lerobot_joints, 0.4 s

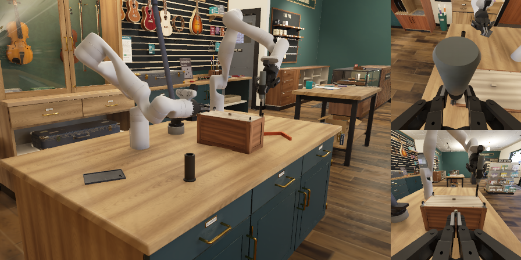R joints -63 65 -52 105 -30 70 132, 415 -256 237, -9 99 -10, 100 9 0, 3. L joints 34 28 44 102 -72 79 -60, 518 72 297, 10 -76 -64, -99 -13 1, 30. Camera 1226 -1304 464, -62 75 -24, 77 64 1
{"right_j1.pos": -62.8, "right_j2.pos": 64.7, "right_j3.pos": -51.7, "right_j4.pos": 105.5, "right_j5.pos": -29.9, "right_j6.pos": 70.3, "right_j7.pos": 131.5, "right_grip.pos": 3, "left_j1.pos": 33.7, "left_j2.pos": 27.7, "left_j3.pos": 44.5, "left_j4.pos": 101.8, "left_j5.pos": -72.3, "left_j6.pos": 78.9, "left_j7.pos": -60.1, "left_grip.pos": 35}

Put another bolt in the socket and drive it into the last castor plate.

{"right_j1.pos": -62.8, "right_j2.pos": 64.7, "right_j3.pos": -51.7, "right_j4.pos": 105.5, "right_j5.pos": -29.9, "right_j6.pos": 70.3, "right_j7.pos": 131.5, "right_grip.pos": 4, "left_j1.pos": 33.8, "left_j2.pos": 28.1, "left_j3.pos": 44.8, "left_j4.pos": 101.6, "left_j5.pos": -72.6, "left_j6.pos": 79.1, "left_j7.pos": -60.0, "left_grip.pos": 0}
